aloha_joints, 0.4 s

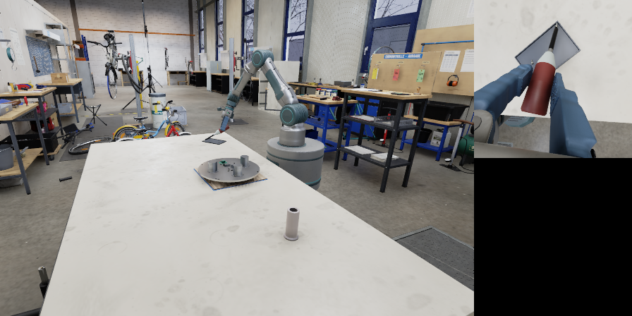R joints 72 35 103 36 46 99, 298 -493 77, 40 11 -91, -25 -94 -22, 37. Torso joints 87. Base. Camera 941 1300 530, -37 -87 -33, -92 39 1
[1.255, 0.618, 1.806, 0.625, 0.797, 1.732, 0.41, 0.087, 0.000, 0.000, 0.000]

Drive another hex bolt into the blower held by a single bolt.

[1.245, 0.624, 1.801, 0.631, 0.794, 1.738, 0.31, 0.087, 0.000, 0.000, 0.000]
